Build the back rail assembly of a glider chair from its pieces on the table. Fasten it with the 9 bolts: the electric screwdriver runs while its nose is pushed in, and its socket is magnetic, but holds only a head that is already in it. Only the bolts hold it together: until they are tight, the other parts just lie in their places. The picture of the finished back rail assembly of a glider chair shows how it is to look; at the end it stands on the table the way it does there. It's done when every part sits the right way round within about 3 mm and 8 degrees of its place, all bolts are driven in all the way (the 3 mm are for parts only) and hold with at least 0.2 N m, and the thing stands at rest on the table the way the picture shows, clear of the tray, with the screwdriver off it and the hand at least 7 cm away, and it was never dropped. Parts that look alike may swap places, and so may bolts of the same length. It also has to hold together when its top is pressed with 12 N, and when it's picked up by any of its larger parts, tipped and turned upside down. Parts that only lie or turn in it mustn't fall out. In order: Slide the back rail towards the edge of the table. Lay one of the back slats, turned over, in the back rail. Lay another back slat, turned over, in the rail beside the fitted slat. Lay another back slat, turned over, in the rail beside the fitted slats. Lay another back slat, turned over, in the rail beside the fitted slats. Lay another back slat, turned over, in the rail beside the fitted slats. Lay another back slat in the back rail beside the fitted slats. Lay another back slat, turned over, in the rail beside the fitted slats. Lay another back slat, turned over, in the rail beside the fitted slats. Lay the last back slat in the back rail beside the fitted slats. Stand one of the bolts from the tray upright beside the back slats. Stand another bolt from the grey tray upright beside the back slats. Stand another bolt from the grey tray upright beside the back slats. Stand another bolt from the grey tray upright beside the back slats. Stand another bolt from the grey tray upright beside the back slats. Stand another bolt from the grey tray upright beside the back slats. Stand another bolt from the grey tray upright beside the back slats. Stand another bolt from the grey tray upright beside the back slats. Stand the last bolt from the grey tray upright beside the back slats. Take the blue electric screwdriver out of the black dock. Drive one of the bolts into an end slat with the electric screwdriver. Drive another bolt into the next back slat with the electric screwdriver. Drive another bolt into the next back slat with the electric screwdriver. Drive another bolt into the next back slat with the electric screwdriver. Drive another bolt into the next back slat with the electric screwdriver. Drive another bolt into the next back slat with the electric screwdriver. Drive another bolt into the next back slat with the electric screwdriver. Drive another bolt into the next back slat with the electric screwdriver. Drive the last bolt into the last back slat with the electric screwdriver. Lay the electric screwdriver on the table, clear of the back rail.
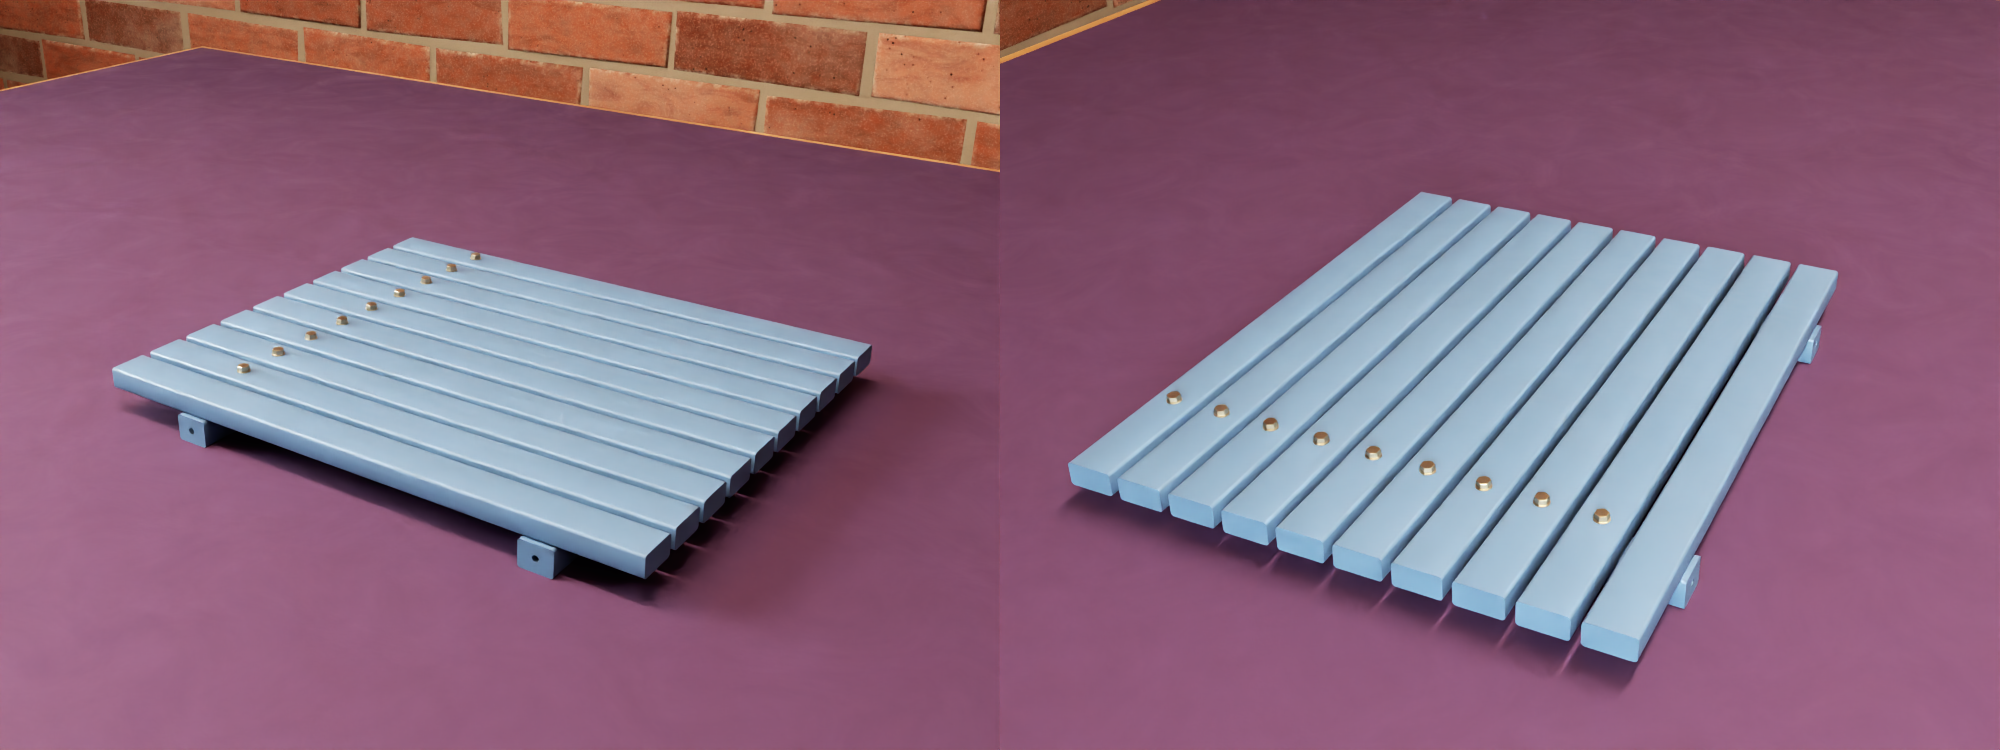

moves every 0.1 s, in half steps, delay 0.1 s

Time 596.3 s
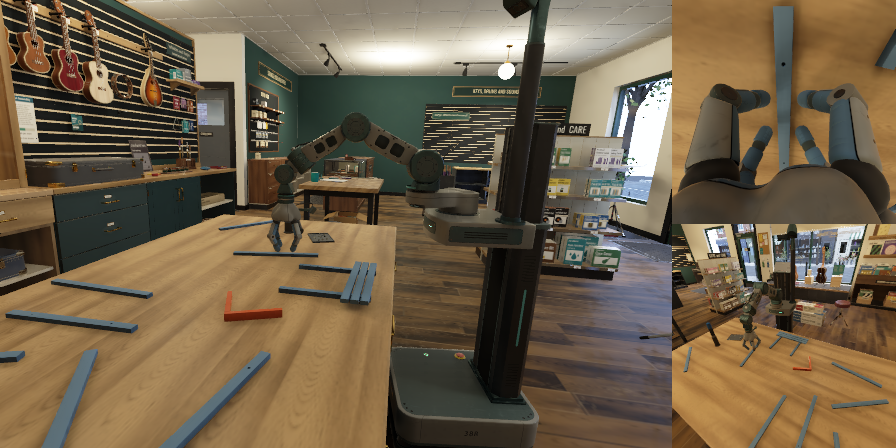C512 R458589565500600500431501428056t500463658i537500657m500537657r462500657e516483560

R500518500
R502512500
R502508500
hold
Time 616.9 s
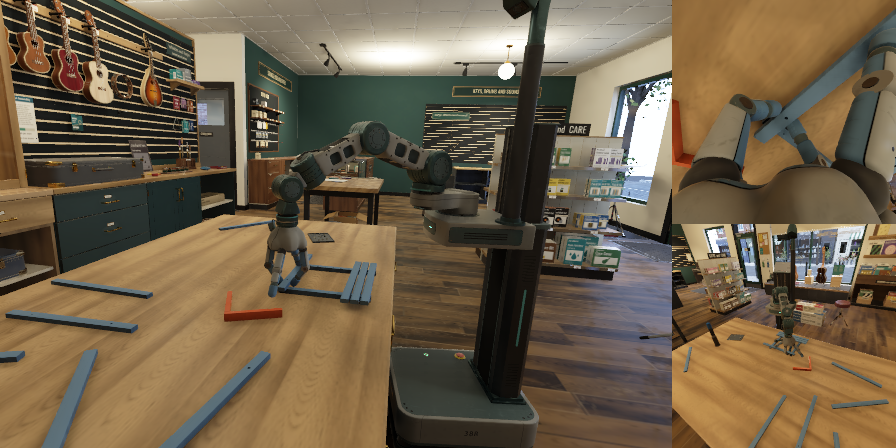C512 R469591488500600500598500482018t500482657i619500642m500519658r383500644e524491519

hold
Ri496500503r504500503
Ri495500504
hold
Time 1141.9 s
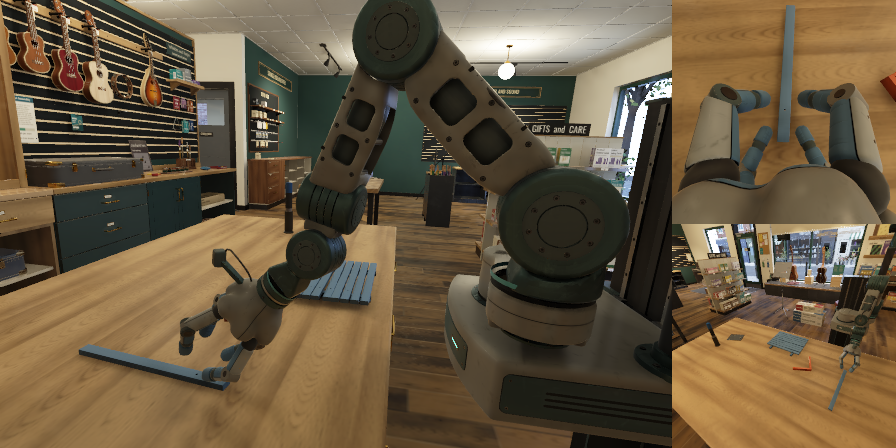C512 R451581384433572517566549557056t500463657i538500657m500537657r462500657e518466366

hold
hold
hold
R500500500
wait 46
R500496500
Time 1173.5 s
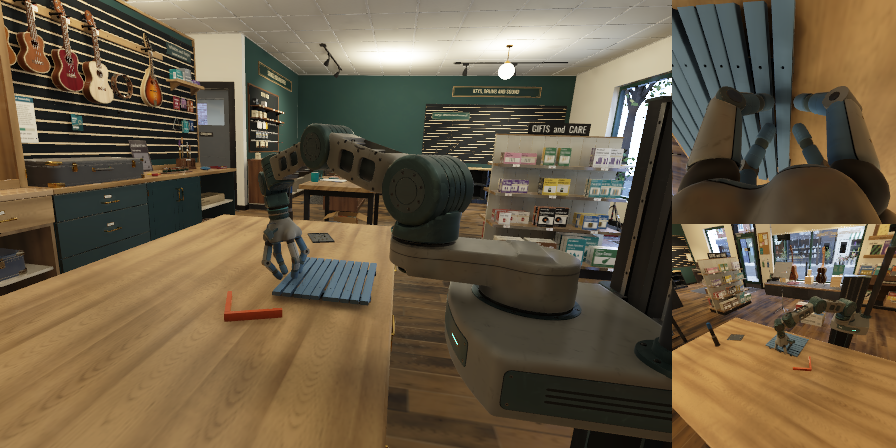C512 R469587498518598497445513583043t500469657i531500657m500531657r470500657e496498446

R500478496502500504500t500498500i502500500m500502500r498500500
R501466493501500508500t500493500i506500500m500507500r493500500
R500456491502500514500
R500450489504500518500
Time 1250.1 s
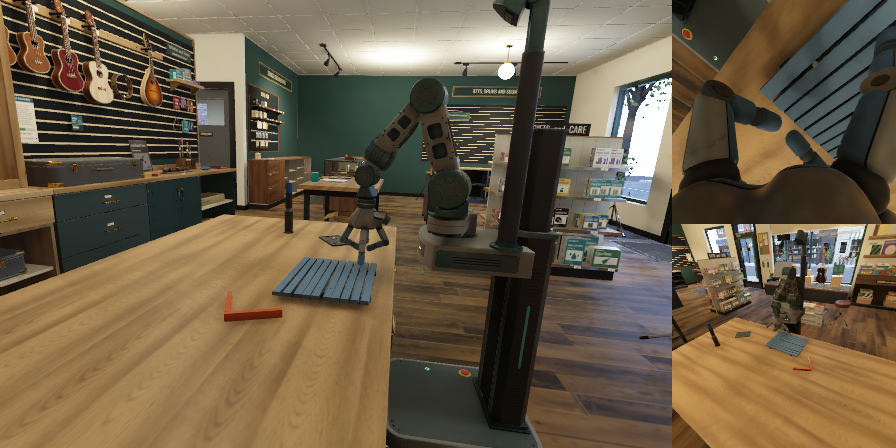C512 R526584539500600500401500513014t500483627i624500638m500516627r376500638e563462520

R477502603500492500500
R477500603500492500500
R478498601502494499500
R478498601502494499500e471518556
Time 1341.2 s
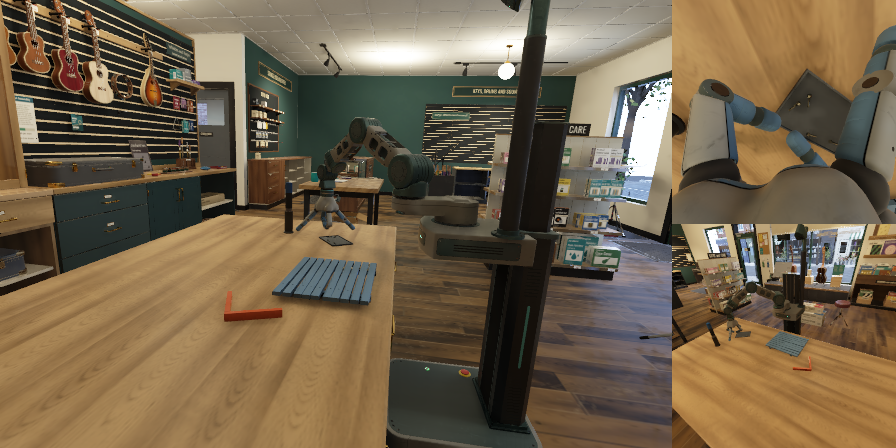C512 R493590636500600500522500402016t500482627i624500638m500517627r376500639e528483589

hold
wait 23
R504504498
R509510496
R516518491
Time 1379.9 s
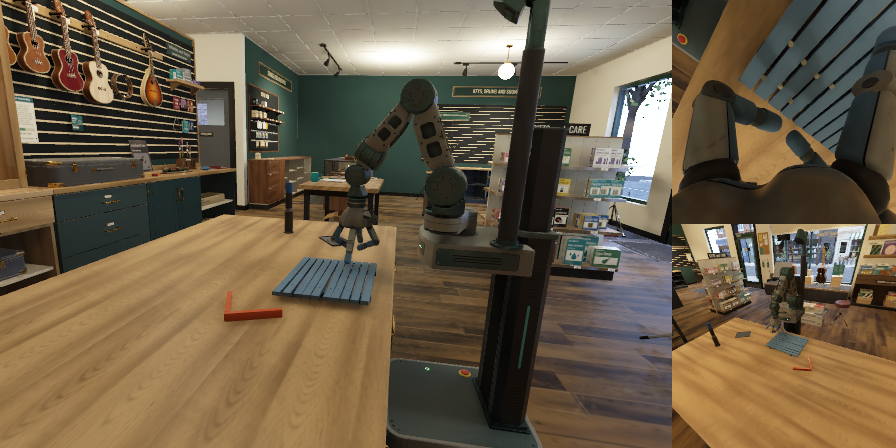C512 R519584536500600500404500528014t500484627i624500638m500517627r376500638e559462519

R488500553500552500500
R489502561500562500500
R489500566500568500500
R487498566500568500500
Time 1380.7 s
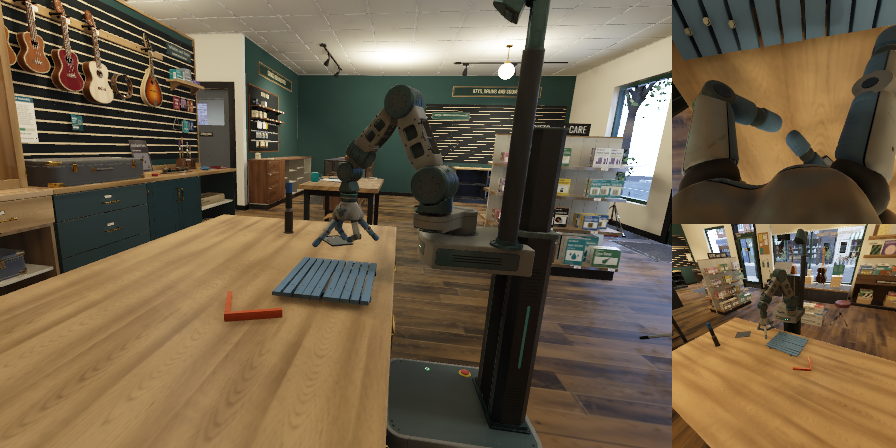C512 R513584563501600500467500595014t500484627i624500638m500517627r376500638e550464534

R489502566501568502500
R487502566503568501500
R487498566502566499500
R487498566500566500500
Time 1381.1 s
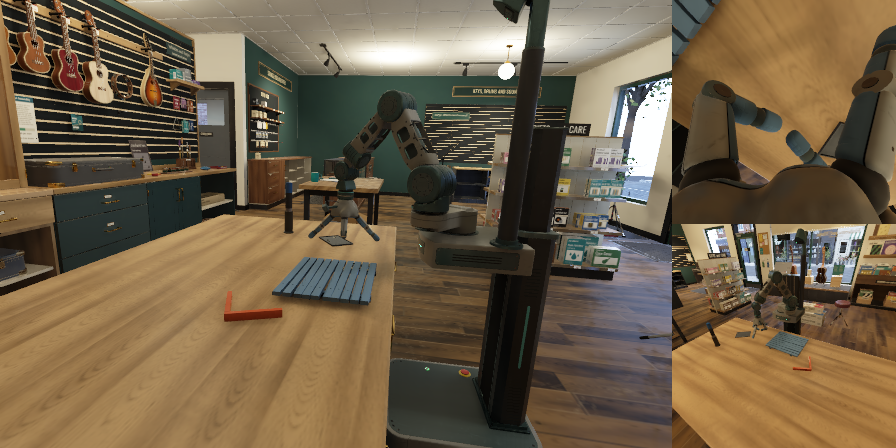C512 R511584577501600500518500598014t500484627i624500638m500517627r376500638e546467543

R486500569501568502500
R485500567501568502500
R487500566500568500500
R487500566500568500500
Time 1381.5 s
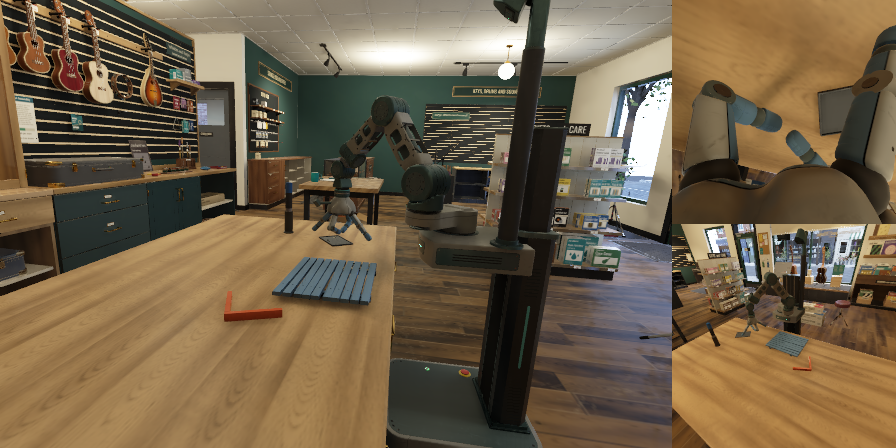C512 R508584592501600500564500577014t500484627i624500638m500517627r376500638e542470552

R487502566500568500500e488522538
R487500566501568502500
R489500566503568501500
R488502568502568499500
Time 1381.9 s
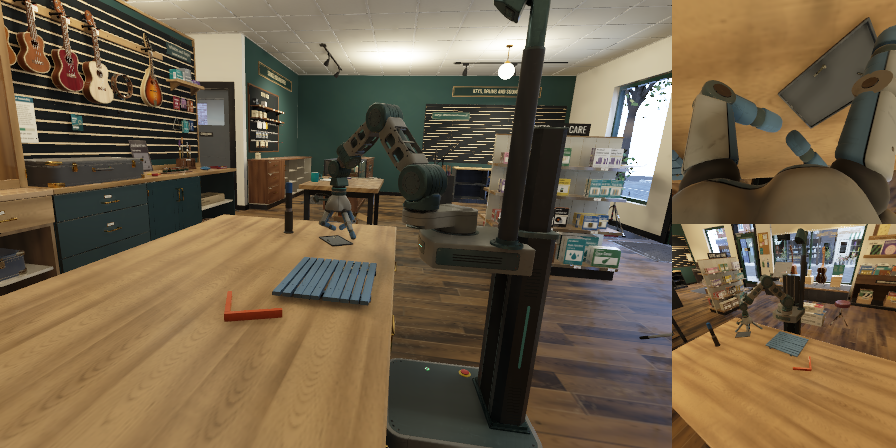C512 R505584606500600500593500536014t500484627i624500638m500517627r376500638e539474561

R485502567500566500500
R485500567501566502500
R487506566501566502500
R487514562500564500500
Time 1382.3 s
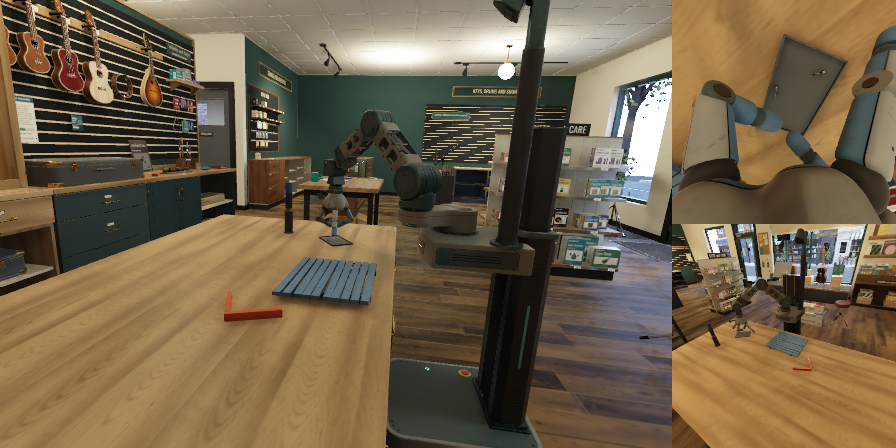C512 R502584621500600500599500486014t500484627i624500638m500517627r376500638e536479572

R489520555500556500500
R491524545503546501500
R493522534503534501500
R494516522501520502500
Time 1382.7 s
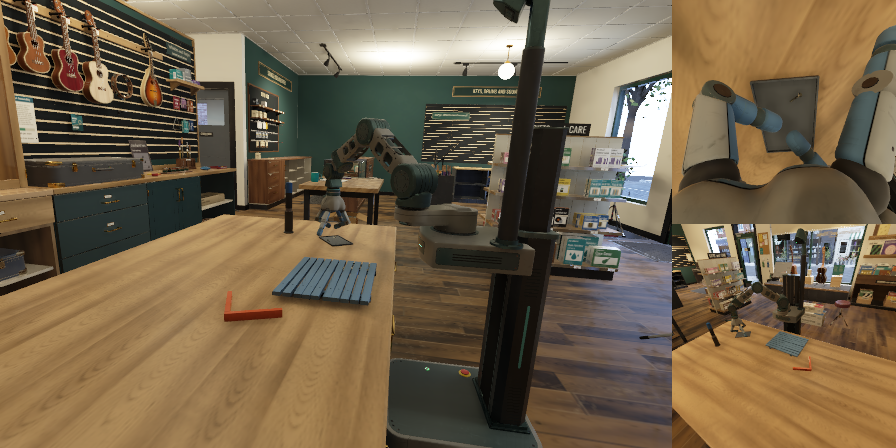C512 R500590631501600500587499451014t500484627i624500638m500517627r376500638e533485580

R498510512501510502500
hold
hold
hold
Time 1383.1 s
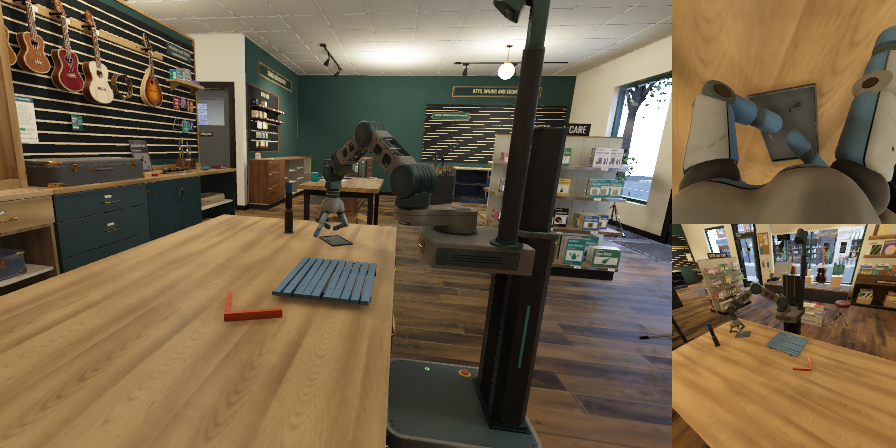C512 R499590632500600500586500449014t500484627i624500638m500517627r376500638e533486581

hold
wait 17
R503504501
R506508504
R511518506
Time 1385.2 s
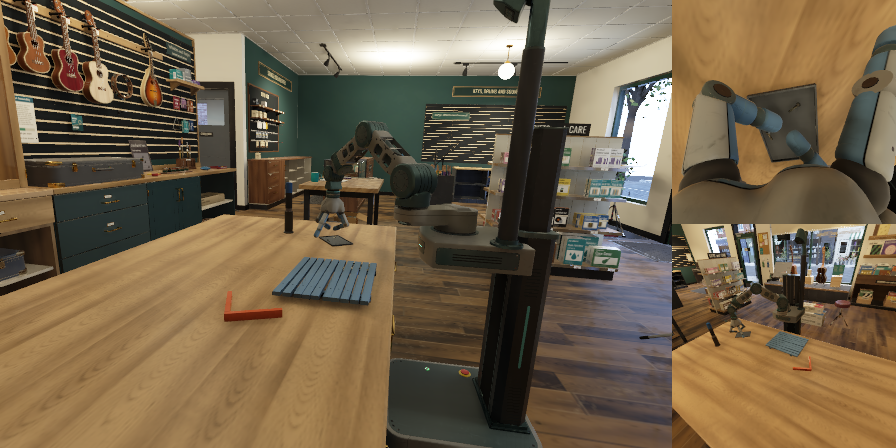C512 R500591632500600500586500449014t500484627i624500638m500517627r376500638e533487582

R517526508499498498500
R513526505
R508524503
R503524501
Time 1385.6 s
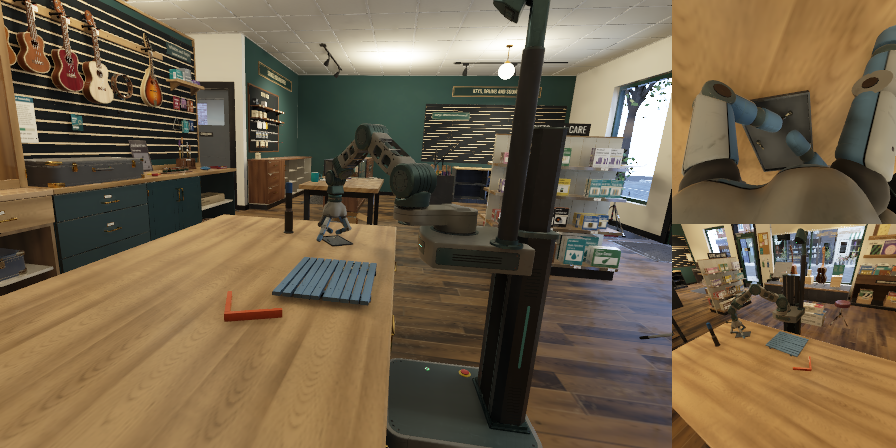C512 R503597633501600499586499450014t500484627i624500638m500517627r376500638e533489584

R503522501e498518501
R500522500
R501522497i501500499
R502524499i501500499
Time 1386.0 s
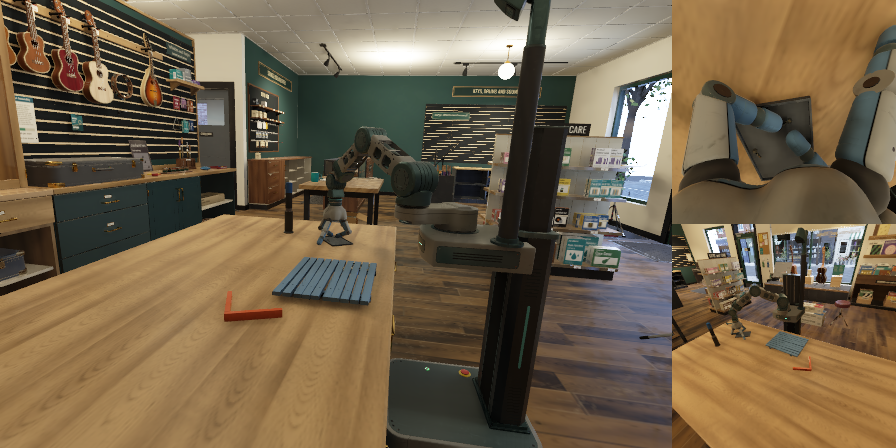C512 R503600634500600500586500450014t500484627i626500636m500517627r374500636e533492585

R501524497
R500522496i498500502r504500504
Ri497500503
Ri496500504r505500505
Ri494500505r506500506
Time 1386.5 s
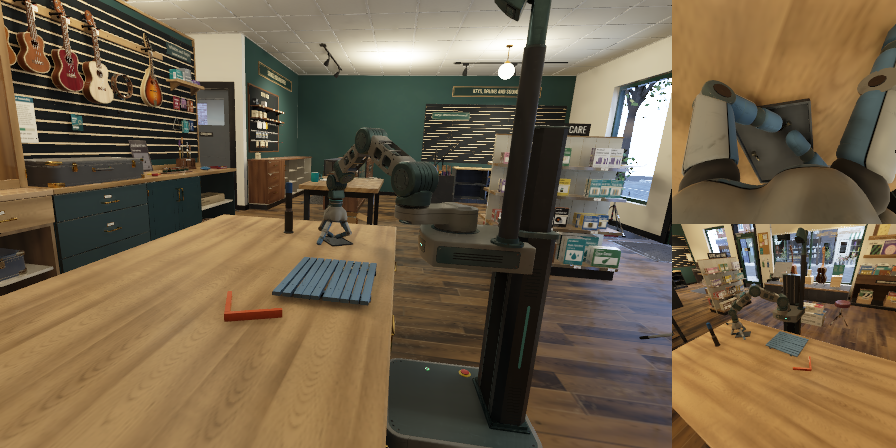C512 R503600634500600499586500450014t500484627i629500633m500517627r372500634e533492585

Ri493500507r507500506
hold
Rt500501500i491500508m500499500
R498522496t500505500i494500506m500495500r505500505
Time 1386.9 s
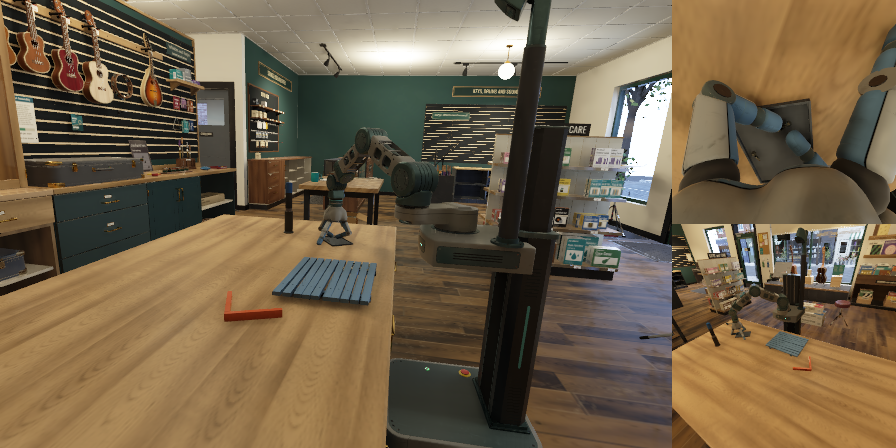C512 R503600634500600500586500450013t500484627i629500633m500516627r372500634e533492585

R498522494i495500505r504500504
R497522493t500505500m500495500r504500504
Rt500505500m500495500
Rt500505501m500495501
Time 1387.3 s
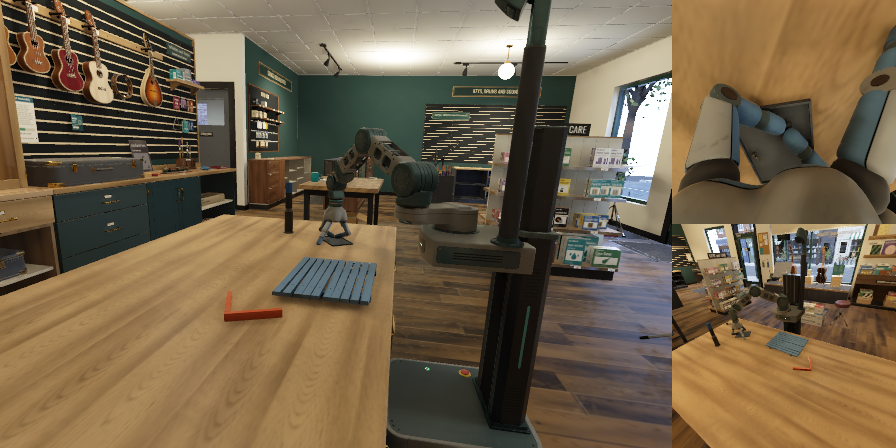C512 R503601634500600500586500450001t500491627i630500632m500510627r371500633e533492585

Rm500496501
Rt500501500m500499500
R498522494t500501499m500498498r507500506
Rr508500507
Rm500497498r508500508
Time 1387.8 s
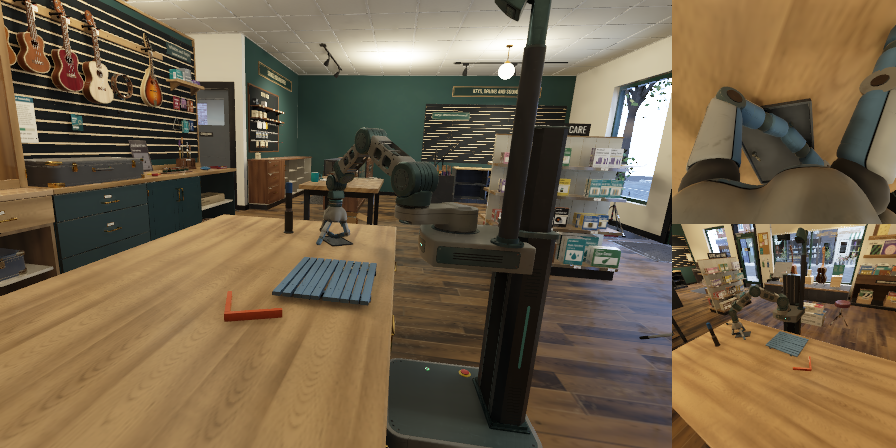C512 R503601634499600499586500450000t500493627i630500632m500508626r372500634e533492585

Rr508500508
Rr508500507
Rr506500506
hold
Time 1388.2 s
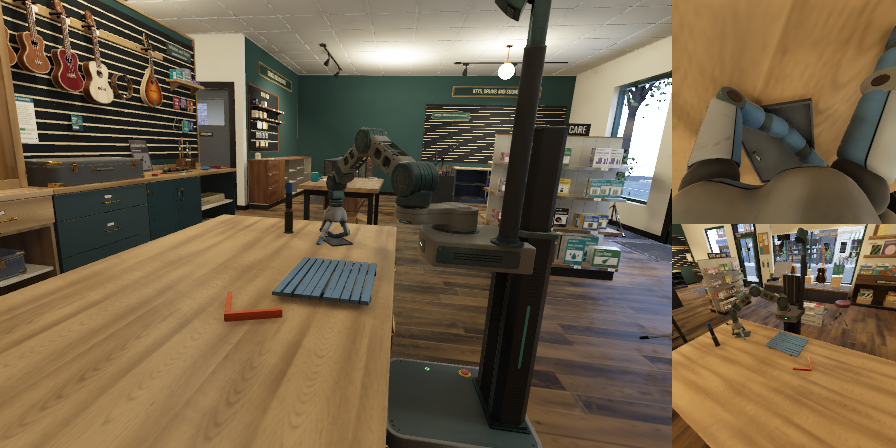C512 R503601634499600499586500450000t500493627i630500632m500507626r371500634e533492585

hold
Rr507500507
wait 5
R498518494m500498499
R498514494
R498506494m500499499r507500507
R498494494r507500507
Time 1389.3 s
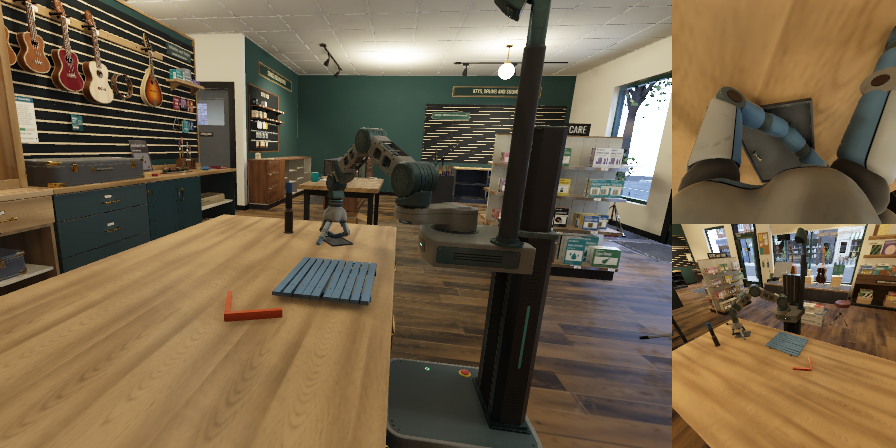C512 R503600634500600499586500450000t500493627i630500632m500507627r373500635e533492585

R498478494r507500507
R499464494502494499500i494500506r507500507
R502454484502482499500i494500506m500499500r505500505
R503450471500470500500i493500506
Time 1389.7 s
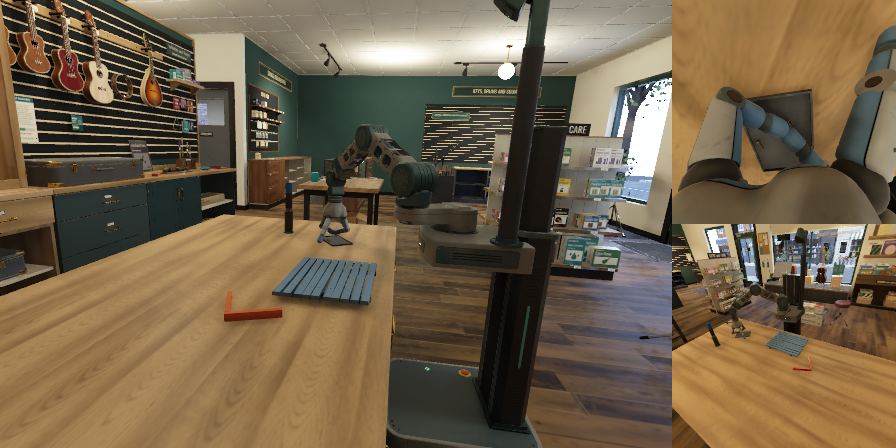C512 R503593632500600500589500455000t500494627i623500639m500507627r381500642e534487582

R501450452498454501500i496500504r501500501
R503452440498440501500m500499499
R502462432498434501500i498500501r499500499
R501474430497432499500i500500499
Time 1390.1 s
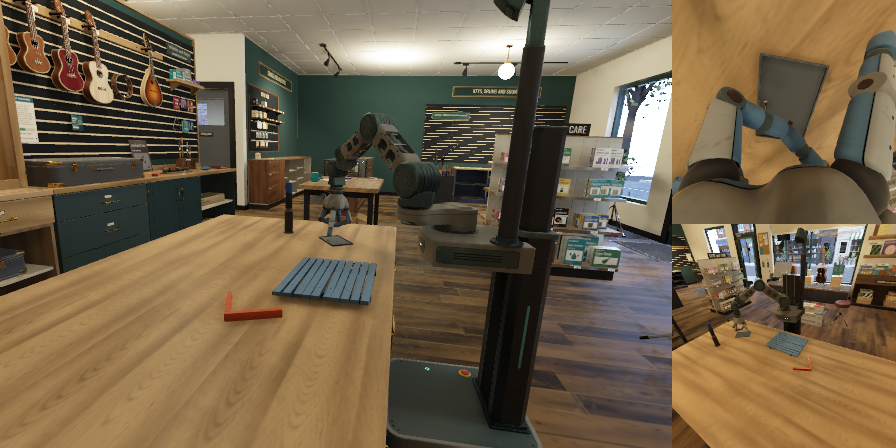C512 R503583618499600499600501501000t500494627i618500644m500507627r382500643e537478571

R503488431496430500500i499500500
R506496432496430502500i498500502e514484457
R505500430497430503500i498500502
R503500429496430502500
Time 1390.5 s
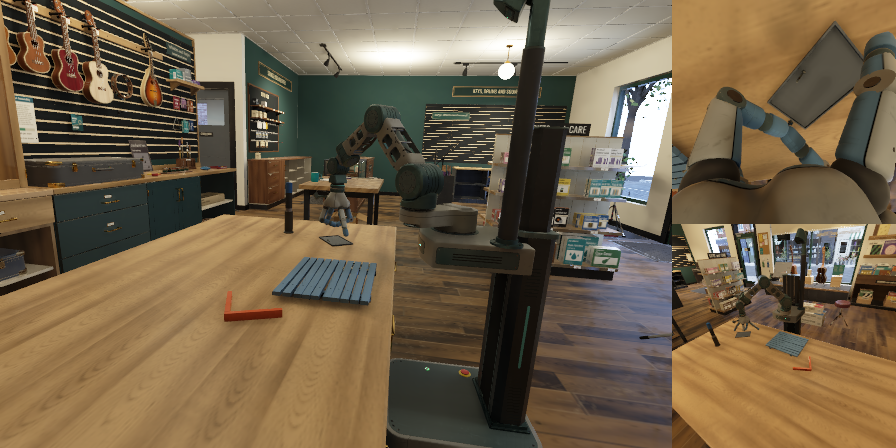C512 R504582605499600497589502545000t500494627i616500645m500507627r381500643e540474561

R502500432496432502500
R503502431497432503500
R503502431497430503500
R503502431497430503500
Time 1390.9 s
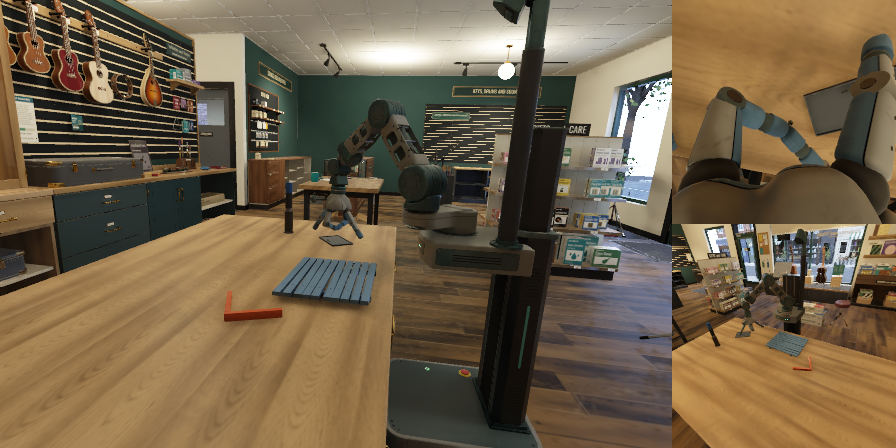C512 R505582588499600495549505587000t500494627i616500645m500507627r381500643e542470553

R502502432497432503500
R503500429498432505500
R502500428498430505500
R501500430498430505500e513496460
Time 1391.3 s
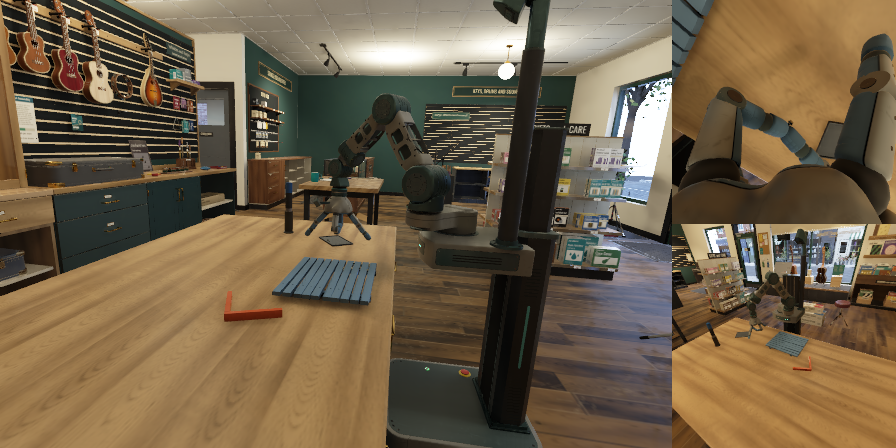C512 R505582575498600493506507600000t500494627i616500645m500507627r381500643e545467545

R500502428498432505500t500500501
R502500428498432505500
R503500429498432505500
R503502429498432505500t500501499
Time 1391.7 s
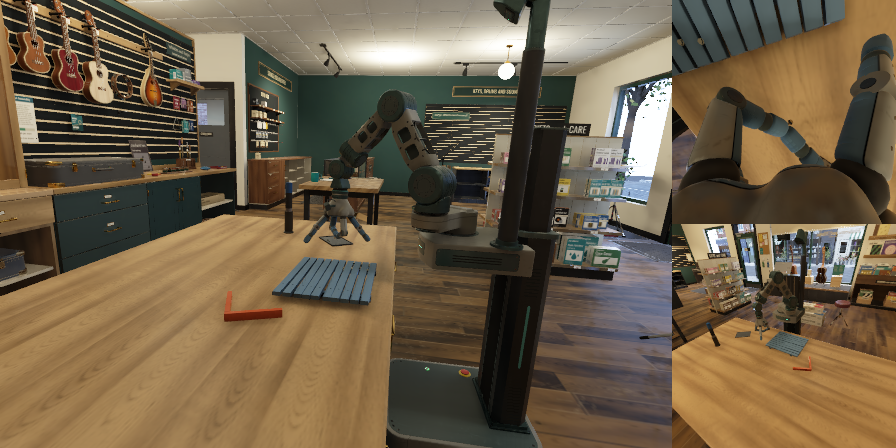C512 R505582559498600491456507589000t500493628i616500645m500507627r381500643e547466536

R503502429497432508500
R503502431497430508500
R502506434499430507500
R504512433499434507500
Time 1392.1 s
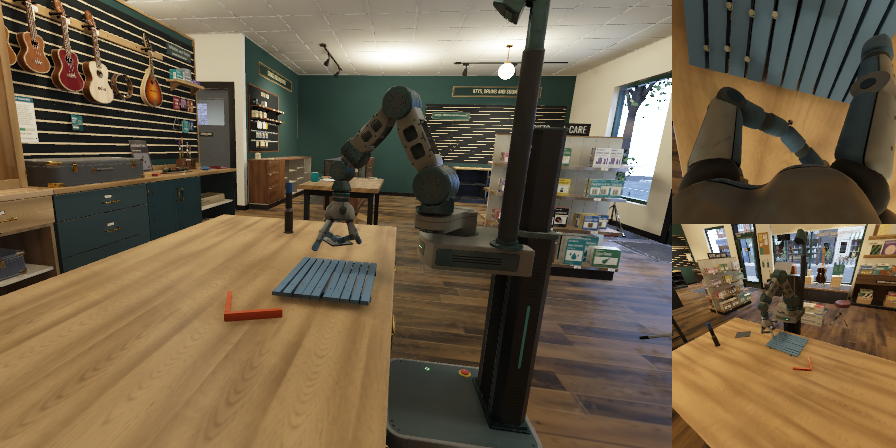C512 R506583545498599489417504555000t500494627i616500645m500507627r381500643e549465529

R503522440499442507500
R502528454499452507500
R502526469500468504500e493512488
R501520482499482503500
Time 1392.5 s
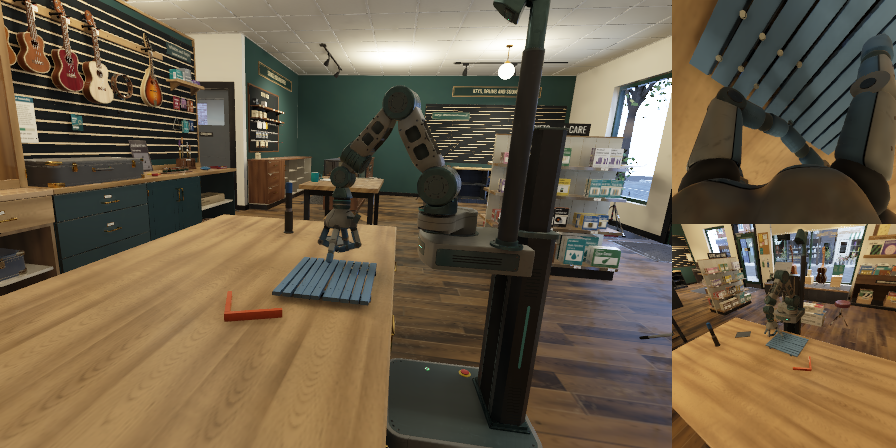C512 R506588534498599488402501522000t500494627i616500645m500507627r381500643e548466526

hold
R500504500
hold
R500500500
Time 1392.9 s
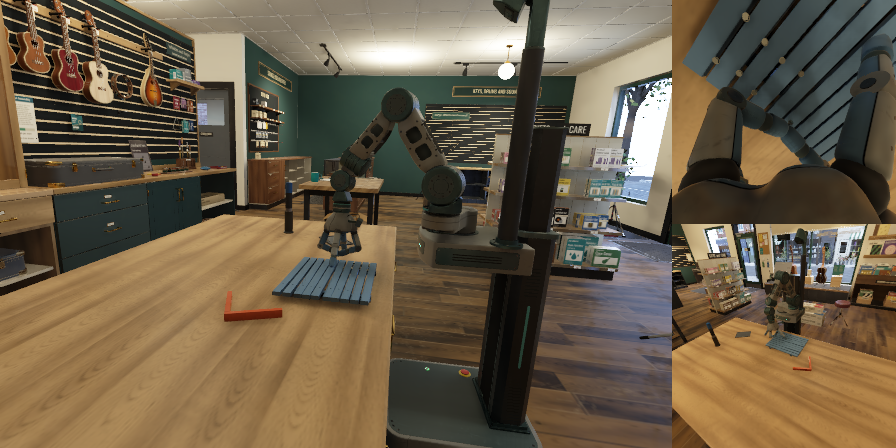C512 R507590533498599487402500519000t500494627i616500645m500507627r381500643e547467526

hold
hold
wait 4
R500500500501498502500
hold
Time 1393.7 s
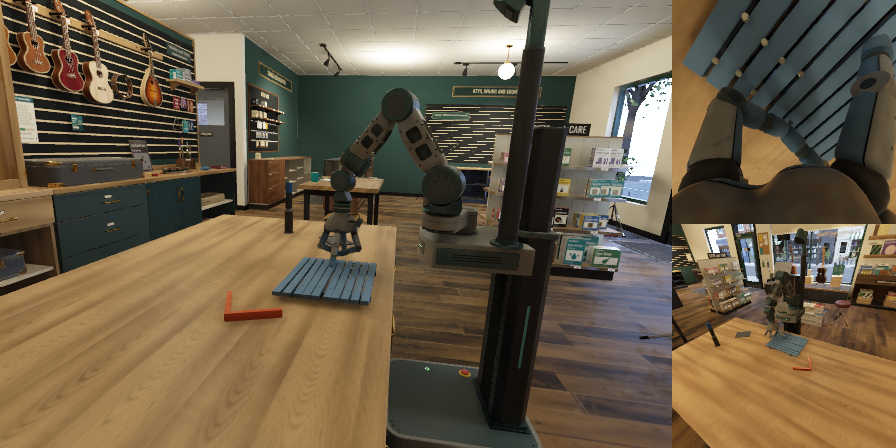C512 R506590533497599487402500519000t500494627i616500645m500507627r381500643e547467526

R500500500500500500500
R500502500
R500508500
R498514501502498499500
